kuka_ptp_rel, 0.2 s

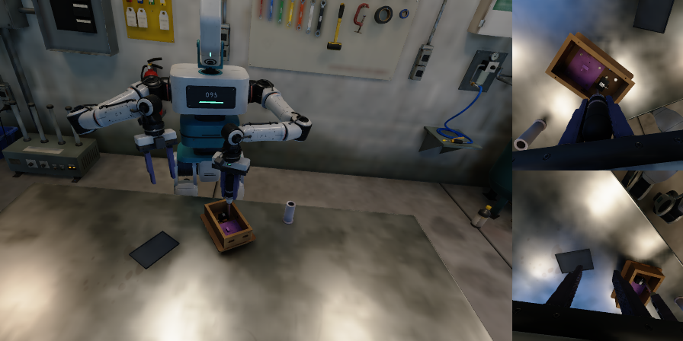R joints 74 49 -59 119 81 -103 41, 434 -188 229, 19 9 -98, -42 91 0, 60. L joints 82 20 -81 93 82 -97 45, 458 52 155, 1 0 -100, -45 -89 -1, 34. Torso joints 357. Base. Camera 1312 -71 855, -80 20 -56, 19 98 9

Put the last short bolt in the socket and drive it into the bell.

R: PTP_REL {A1 -0.01, A2 -0.02, A3 -0.01, A4 -0.05, A5 -0.01, A6 0.01, A7 -0.03}
L: PTP_REL {A1 -0.25, A2 0.00, A3 -0.14, A4 -0.06, A5 -0.24, A6 0.23, A7 -0.06}
L: GRIP(24.0)
